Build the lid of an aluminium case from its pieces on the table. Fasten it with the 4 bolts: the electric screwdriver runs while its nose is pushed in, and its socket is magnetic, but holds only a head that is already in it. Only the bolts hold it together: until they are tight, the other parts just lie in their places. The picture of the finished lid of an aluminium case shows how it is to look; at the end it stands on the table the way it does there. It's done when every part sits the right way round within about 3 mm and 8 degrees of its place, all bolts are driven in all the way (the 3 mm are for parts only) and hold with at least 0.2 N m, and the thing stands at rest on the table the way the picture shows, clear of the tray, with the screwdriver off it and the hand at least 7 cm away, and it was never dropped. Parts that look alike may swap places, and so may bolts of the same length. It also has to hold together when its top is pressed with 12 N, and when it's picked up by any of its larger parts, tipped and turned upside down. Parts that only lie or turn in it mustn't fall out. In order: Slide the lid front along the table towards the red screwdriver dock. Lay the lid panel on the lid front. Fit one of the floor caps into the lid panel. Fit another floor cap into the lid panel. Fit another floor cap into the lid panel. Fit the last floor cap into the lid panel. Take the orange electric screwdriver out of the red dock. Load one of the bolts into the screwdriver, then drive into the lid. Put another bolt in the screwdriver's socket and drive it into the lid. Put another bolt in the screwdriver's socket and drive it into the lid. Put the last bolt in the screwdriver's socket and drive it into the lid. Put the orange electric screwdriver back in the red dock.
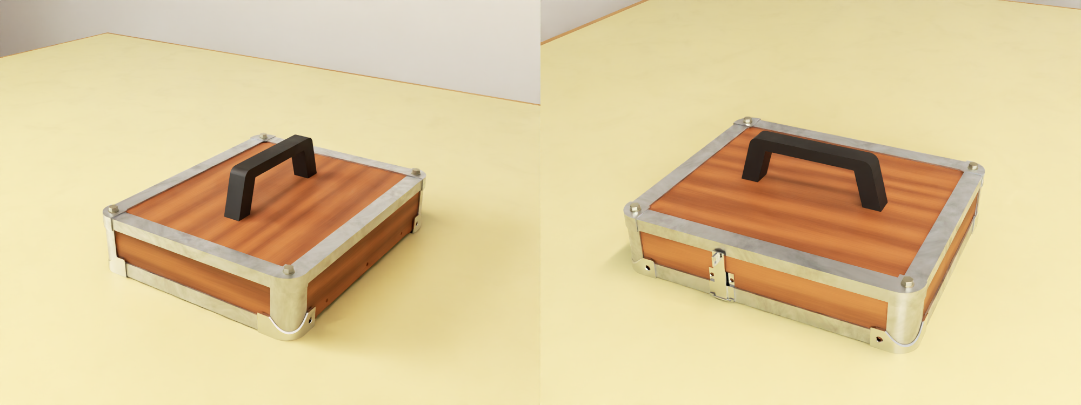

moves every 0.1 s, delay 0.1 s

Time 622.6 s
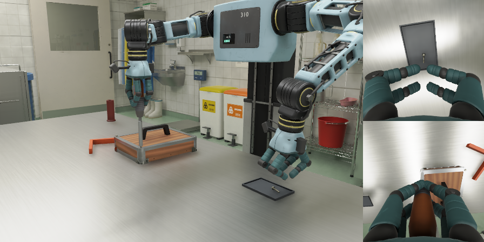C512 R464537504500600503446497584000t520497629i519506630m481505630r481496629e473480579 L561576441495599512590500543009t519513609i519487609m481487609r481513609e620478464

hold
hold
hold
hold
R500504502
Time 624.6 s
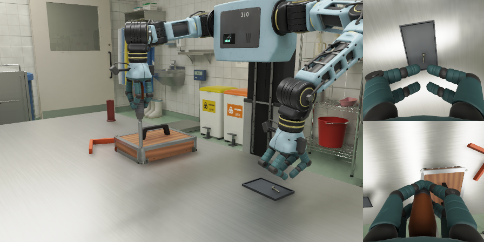C512 R464538504500600503446497584000t520497629i519506630m481505630r481496629e473480579 L561576441495599512590500543009t519513609i519487609m481487609r481513609e620478464

R500504502
hold
hold
R500505502
hold
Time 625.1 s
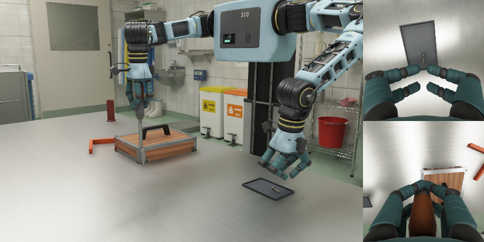C512 R464538504500600503446497584000t520497629i519506630m481505630r481496629e473480579 L561576441495599512590500543009t519513609i519487609m481487609r481513609e620478464

hold
hold
hold
hold
hold
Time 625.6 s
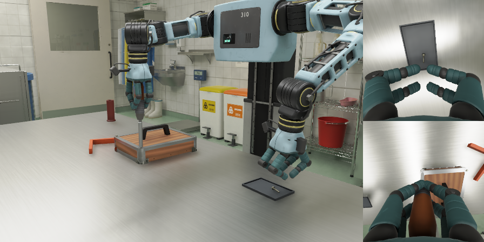C512 R464538504500600503446497584000t520497629i519506630m481505630r481496629e473481579 L561576441495599512590500543009t519513609i519487609m481487609r481513609e620478464

R499504502
hold
R500505502
hold
R500504502
